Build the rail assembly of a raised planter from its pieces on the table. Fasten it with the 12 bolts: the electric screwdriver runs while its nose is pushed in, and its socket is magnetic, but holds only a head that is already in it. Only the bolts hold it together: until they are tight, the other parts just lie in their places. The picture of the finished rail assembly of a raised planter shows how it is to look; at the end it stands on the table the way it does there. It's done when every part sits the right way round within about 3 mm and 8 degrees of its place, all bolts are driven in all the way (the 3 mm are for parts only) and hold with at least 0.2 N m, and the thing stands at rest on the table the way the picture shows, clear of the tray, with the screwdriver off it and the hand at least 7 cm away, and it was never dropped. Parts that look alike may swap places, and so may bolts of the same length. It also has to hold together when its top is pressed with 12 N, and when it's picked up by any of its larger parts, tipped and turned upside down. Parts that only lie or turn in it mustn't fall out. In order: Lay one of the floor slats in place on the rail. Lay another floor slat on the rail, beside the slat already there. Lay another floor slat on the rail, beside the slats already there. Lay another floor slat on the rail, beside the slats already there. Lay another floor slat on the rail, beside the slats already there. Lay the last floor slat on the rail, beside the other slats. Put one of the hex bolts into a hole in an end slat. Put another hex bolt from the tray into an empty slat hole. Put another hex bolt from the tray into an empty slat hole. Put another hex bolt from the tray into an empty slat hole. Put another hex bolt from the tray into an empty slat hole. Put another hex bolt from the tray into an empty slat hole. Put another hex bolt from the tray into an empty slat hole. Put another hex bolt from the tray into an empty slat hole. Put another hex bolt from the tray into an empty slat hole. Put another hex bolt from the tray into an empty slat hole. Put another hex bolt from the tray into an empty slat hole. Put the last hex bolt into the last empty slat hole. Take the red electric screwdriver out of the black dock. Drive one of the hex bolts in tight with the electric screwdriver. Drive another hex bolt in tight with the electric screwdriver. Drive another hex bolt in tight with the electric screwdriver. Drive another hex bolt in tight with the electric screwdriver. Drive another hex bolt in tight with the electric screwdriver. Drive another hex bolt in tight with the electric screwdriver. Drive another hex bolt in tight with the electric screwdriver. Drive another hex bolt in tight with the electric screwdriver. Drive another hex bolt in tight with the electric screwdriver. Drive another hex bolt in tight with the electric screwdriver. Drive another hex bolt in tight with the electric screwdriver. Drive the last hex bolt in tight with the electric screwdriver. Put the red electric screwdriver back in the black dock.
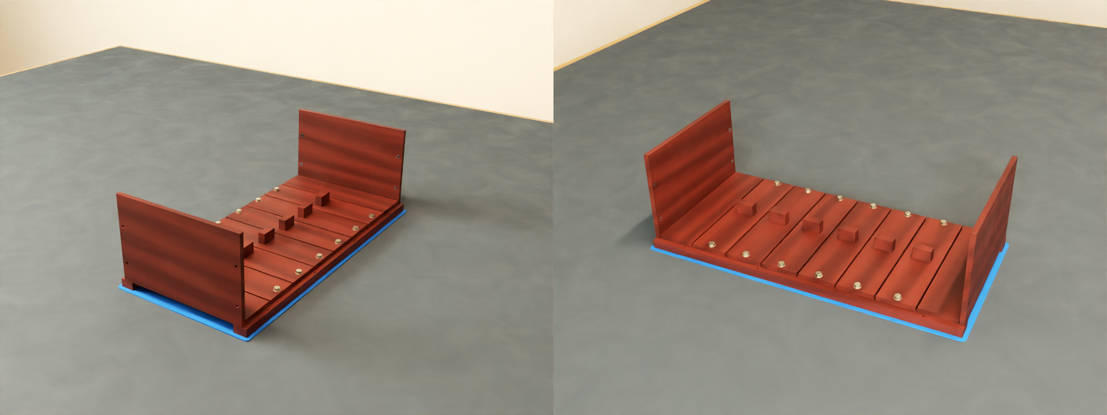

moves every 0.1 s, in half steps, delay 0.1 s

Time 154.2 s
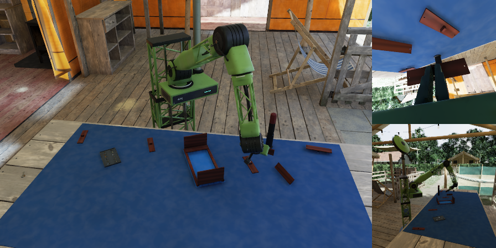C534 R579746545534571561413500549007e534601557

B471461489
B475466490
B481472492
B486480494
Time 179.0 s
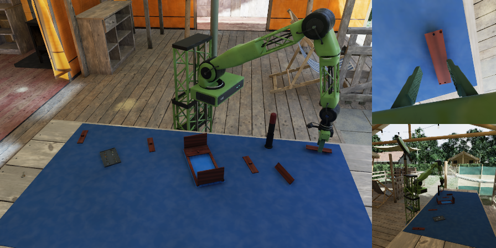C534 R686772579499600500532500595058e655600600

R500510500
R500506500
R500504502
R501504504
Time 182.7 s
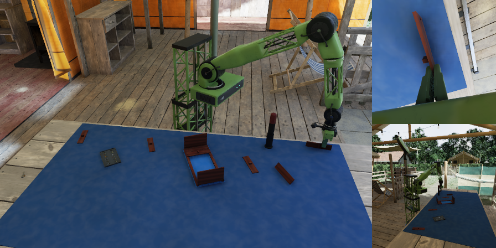C534 R695776587499600501532500595004e662605607

hold
hold
hold
R500492500500500498500
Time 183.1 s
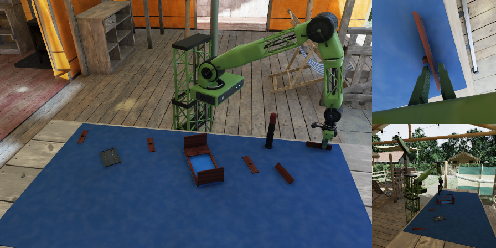C534 R695776587499600501532500595020e662605607

R500480500
R498470500500492500500
R498468500502482500505
R496476499508472501500
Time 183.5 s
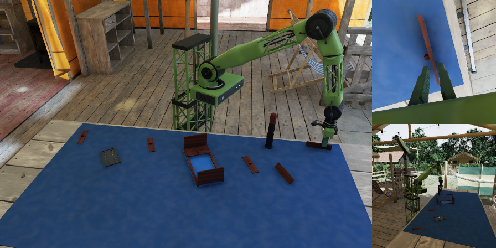C534 R695770587500600502523498597025e660600608

R494488499514462502500
R492494499516458502497
R492494499518456500500
R494494499521456497500
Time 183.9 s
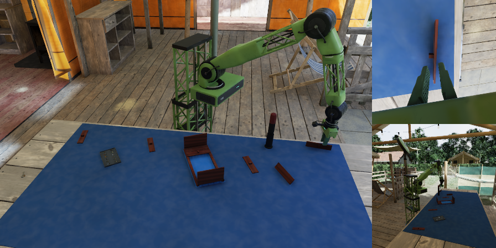C534 R693768587497599512495488599022e657600604

R492498499521456493500
R490498499522456489500
R492500499524454487500
R494502497526456483500
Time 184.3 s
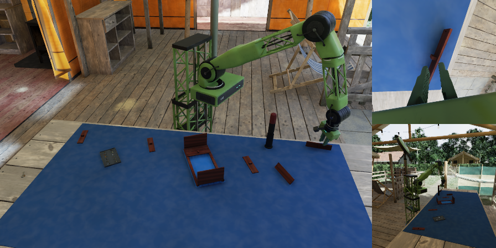C534 R691768587497596527461474589022e654602597

R494500499525458477500
R492498499524458473500
R492498499524460471500
R492502499524464469500
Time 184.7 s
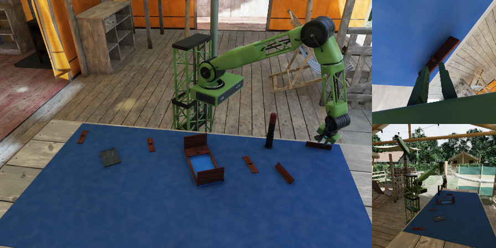C534 R689768586504588546428470563022e650607588

R492500499523466465500
R494500499519468462500
R496504499517472462500
R496506499515476464500
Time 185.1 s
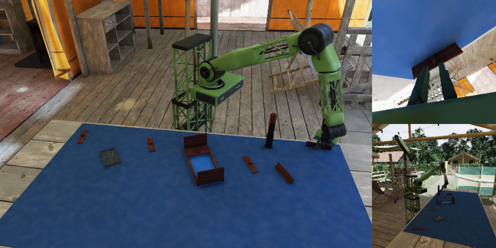C534 R688768586514580559411483543022e646613579

R496506499512482469500
R498506500509488477500
R500506500504492484500
R498504500503496490500
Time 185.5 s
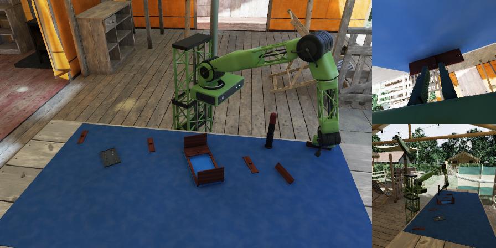C534 R687770585521572566406498533022e644617574

R500502502503498494500
R500502500
hold
hold
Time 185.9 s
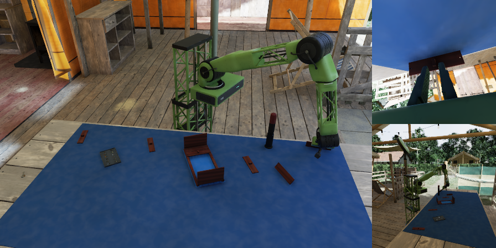C534 R687770585522571567405500532022e644618573

hold
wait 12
R500506500
R502514502498500502500
R502518502
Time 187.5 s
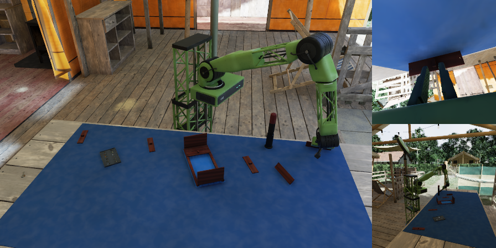C534 R687771586522571566405499532022e645619573

R499518504
R499518504
R503516508
R505512509
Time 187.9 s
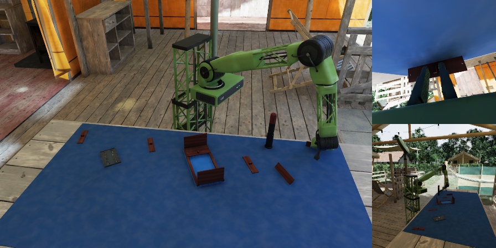C534 R688775587522572566405499532022e646622573

R503508506500500500478
R501504504
hold
hold
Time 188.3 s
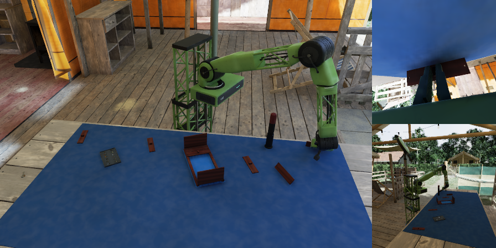C534 R688776588522572566405499532007e647623573

hold
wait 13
R500498500
R500492502
R500482502
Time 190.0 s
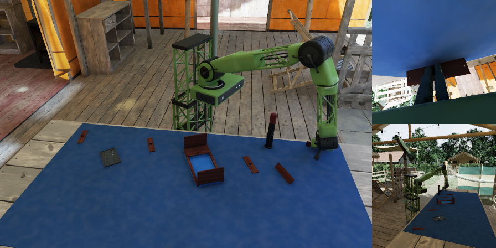C534 R688776588522572566405499532007e647622574

R498464500
R498448498
R500432498
R502422500
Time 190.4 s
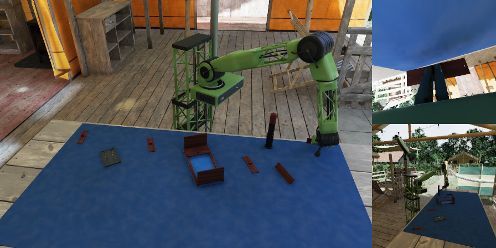C534 R688767588522572566405499532007e644613577

R502418502
R500422500
R500440500
R500462500
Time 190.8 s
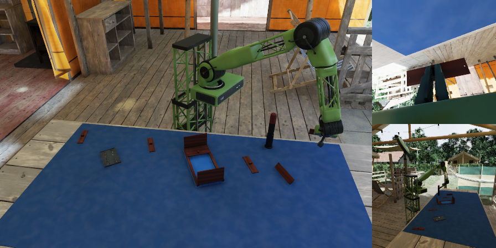C534 R688750588522572566405499532007e639600582

R502482500
hold
hold
hold
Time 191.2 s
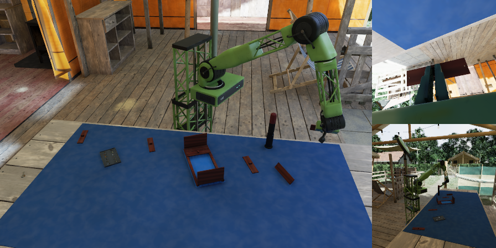C534 R688746588522572566405499532007e638599583

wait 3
B495498495
B486493486
B475486475
R496498497 B465481465
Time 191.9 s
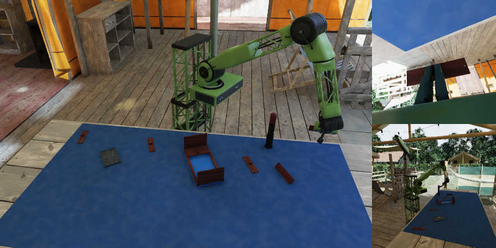C534 R681746584523572566406499534007e628599579

B457476457
B452470450
B448466446
B448463443
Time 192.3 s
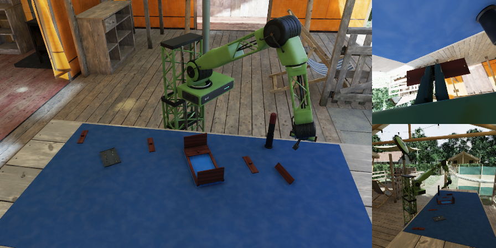C534 R642746567532572562412499547007e586599568

B450460444
B454460446
B459461450
B466465456
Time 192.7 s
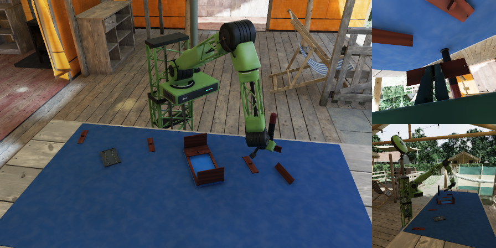C534 R585746547543572555422499563007e536598559

B473471464
B481478474
B490487485
hold
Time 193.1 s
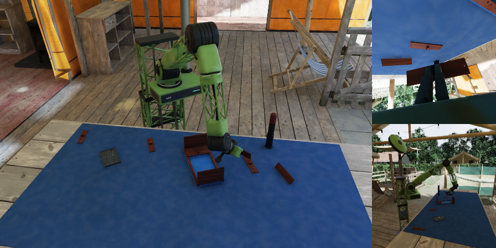C534 R558746540548572551427499569007e510599556

hold
hold
hold
hold
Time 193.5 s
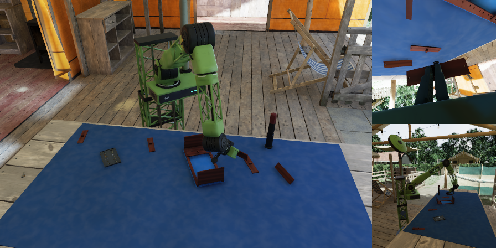C534 R558746540547572551427499569007e511599556

hold
hold
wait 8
R500498500
R498492502501504504500
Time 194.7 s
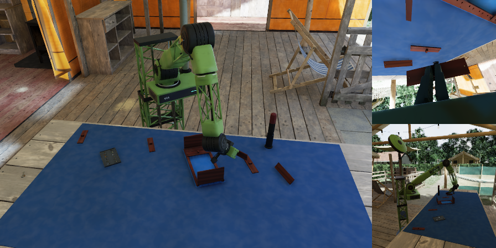C534 R558746540547572551428499569007e510598556

R494484503505508511500
R487480508509514519500
R478484513515520526500
R469488520520526533500
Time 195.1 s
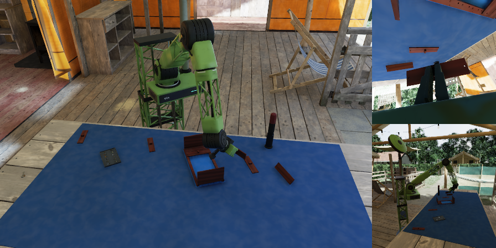C534 R555743542543574551436485576007e510594559

R462492525523530539500
R462498527523532541500
R462504525523532541500
R460508525520532543500
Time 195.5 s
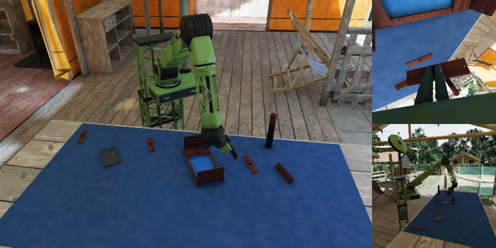C534 R546742548532577555469453583007e508591561

R460508527518532543500
R460508529518532543500
R460510527516534545500
R460510527516534547500
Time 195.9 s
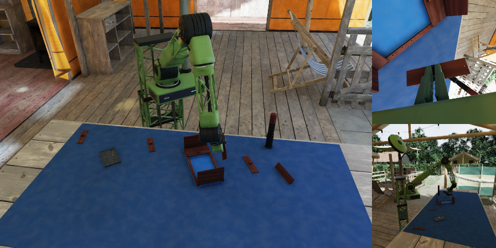C534 R538744554521578558509439579007e508590561

R460510527514532544500
R460518525512532544500
R462522527512532546500
R462524527510532548500
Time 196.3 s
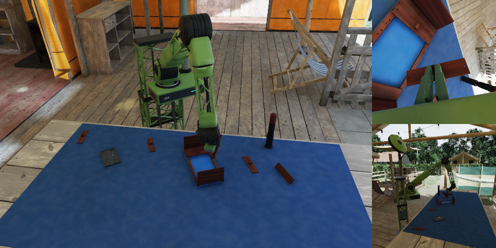C534 R530748560509578562548442566007e508591560

R462524527508532547500
R460526527508532547500
R460528527506532547500
R460534527504530547500
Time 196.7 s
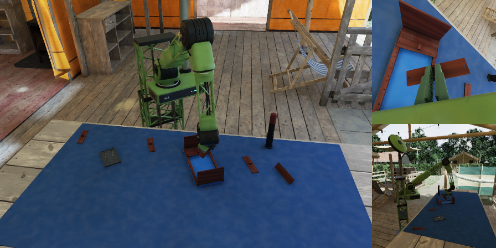C534 R522753564499576565576459550007e510596558

R462540527504530547500
R467544522504528545500
R469544518503524541500
R478544513502518533500
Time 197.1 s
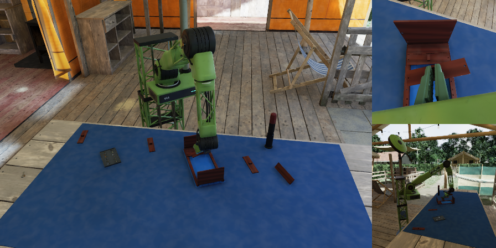C534 R515763569488572568594486531007e512605552

R486544510500514526500
R493534507500508518500
R497522504499504510500
R500512500499502504500
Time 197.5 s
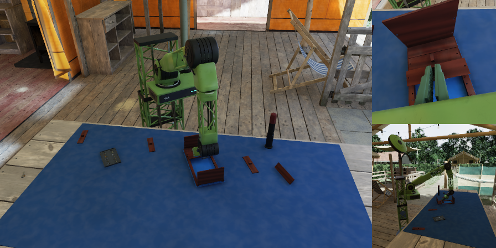C534 R513770571483570569597500524007e515613549

R500504500
hold
hold
hold
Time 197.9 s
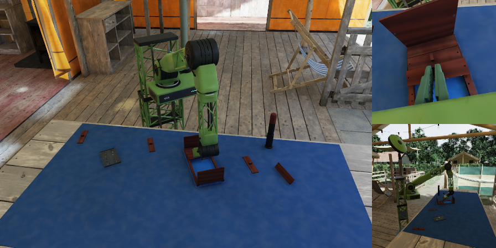C534 R513771571483570570597500524007e515613549

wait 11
R500502500
R498506502
R498510502
R498510502
R500508500
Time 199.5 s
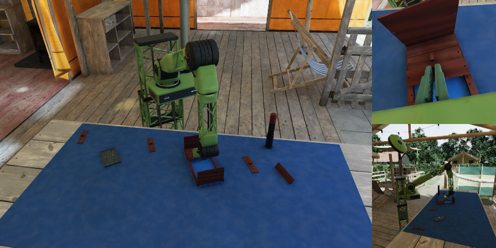C534 R512772571483570570597500524007e515615548

R500506500500498500500
R500506500
hold
hold
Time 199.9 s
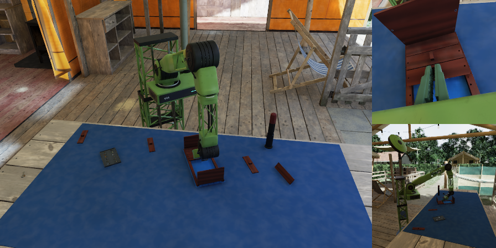C534 R512773571482570570597500525007e515616548

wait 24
R500502500500500500514
R500502500500500500507
hold
hold
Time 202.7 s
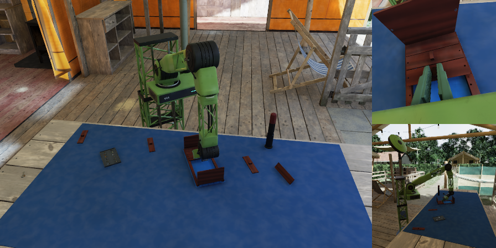C534 R512774571482570570597500525014e515616548

R500498500
R500492500
R498484500
R498478500
R500468500
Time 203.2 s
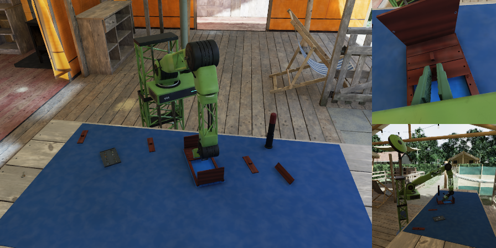C534 R512771571482570570597500525014e515613549

R500448498
R500426500500500500540
R498410502500500500540
R499400504500500500540
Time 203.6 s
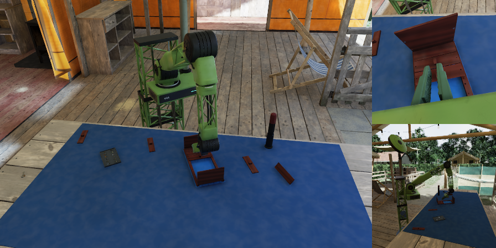C534 R512758571482570569597500525020e512600556

R501392504500500500531
R503392505
R500396502
R498406500
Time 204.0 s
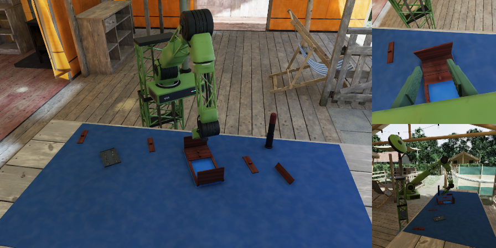C534 R512732572482570569597500524059e508580569

R498430498
R502456498
R502482498
hold
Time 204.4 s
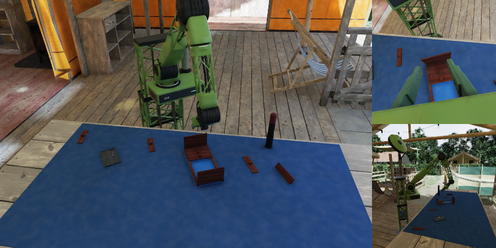C534 R512721571482570569597500524059e505573575

hold
hold
hold
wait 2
B502503498
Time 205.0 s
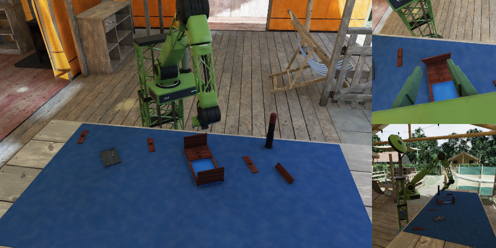C534 R512721571482570569597500525059e505573575

B506507494
B510512490
R500500500 B513518487
B516523483
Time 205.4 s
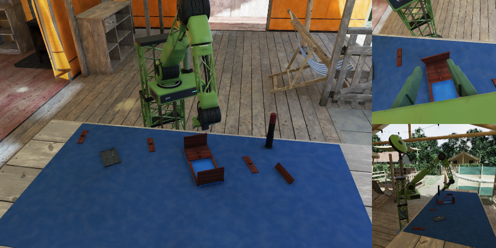C534 R515721569484570570598500522059e508573573

B520527480
B523532476
B525537473
B527541470
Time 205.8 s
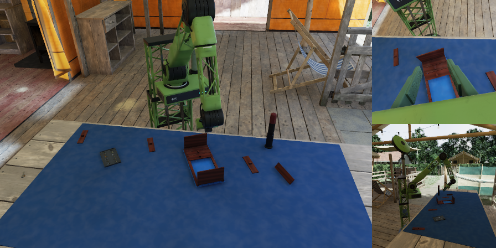C534 R520721564488570571599500516059e515573567

B528545468
B529550466
B530554464
B530558461
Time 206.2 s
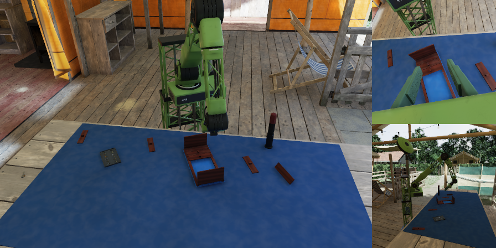C534 R530721556495570571600500506059e525573560

B529561460
B529563459
B527565459
B525567458
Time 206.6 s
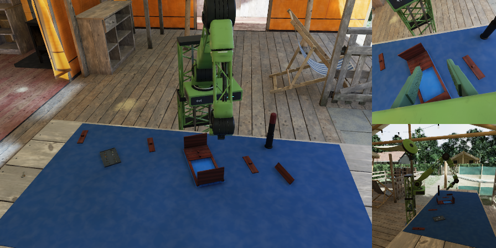C534 R543722547505570571600500492059e537573553

B523568458
B521568459
B518567460
B515566460
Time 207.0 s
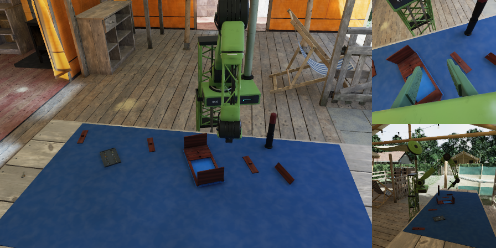C534 R554721542513570570598500481059e550573548

B513564462
B511561464
B509557466
B506553468
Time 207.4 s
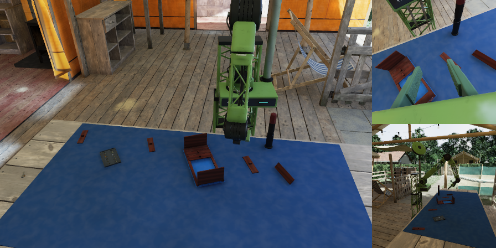C534 R565721539521570568595500470059e561573546

B504549470
B503544473
B502539477
B501533480
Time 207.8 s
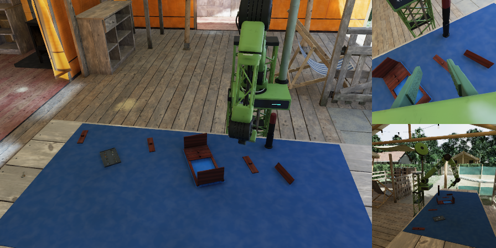C534 R572721538527570566592500462059e570573545

B500527483
B500521487
B500515491
B499509495
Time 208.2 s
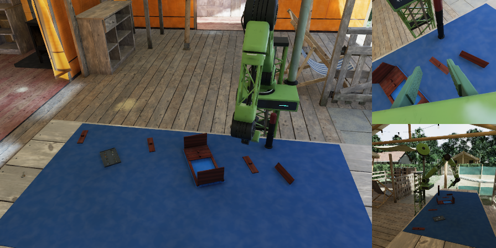C534 R577721538530570565591500458059e573573545

hold
B500504497
B500510493
B500517489
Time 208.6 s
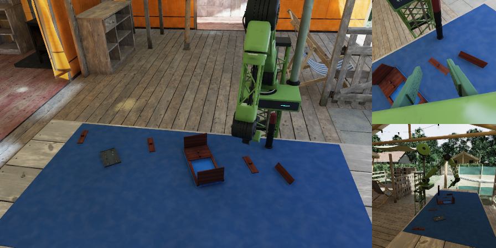C534 R577721538531570564590500456059e574573546

B499523485
B498530480
B497536476
B496541473
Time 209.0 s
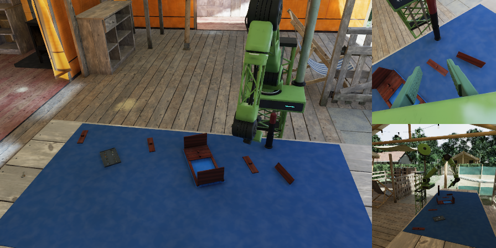C534 R582721539535570563587500451059e579573547

B496546470
B494551467
B491555464
B490559462
